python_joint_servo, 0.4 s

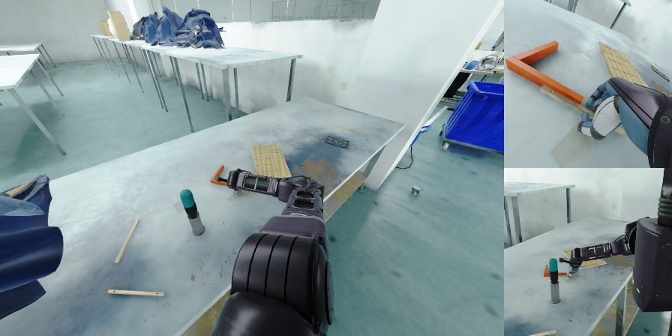R joints -22 62 11 86 23 -65 102, 337 -607 4, 22 -4 -97, -3 -100 3, 6, tips 14 26 90, 15 52 92, 6 36 62, -8 34 55, -18 33 50. Torso joints 636. Base. Head -70 39. Camera 78 -84 608, 26 -73 -63, -94 -33 0
arm.servo_j([-0.376, 1.084, 0.190, 1.501, 0.399, -1.130, 1.772])
arm.gripper.move(0.006)
arm.move_thumb(0.014, 0.026, 0.090)
arm.move_index(0.015, 0.052, 0.092)
arm.move_middle(0.006, 0.036, 0.062)
arm.move_ring(-0.008, 0.034, 0.055)
arm.move_little(-0.018, 0.033, 0.050)
torso.move(0.636)
base.move(0.000, 0.000, 0.000)
head.move(-1.230, 0.682)

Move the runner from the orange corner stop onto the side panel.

arm.servo_j([-0.345, 1.067, 0.160, 1.473, 0.381, -1.113, 1.770])
arm.move_thumb(0.015, 0.026, 0.091)
arm.move_little(-0.018, 0.033, 0.049)
head.move(-1.228, 0.682)
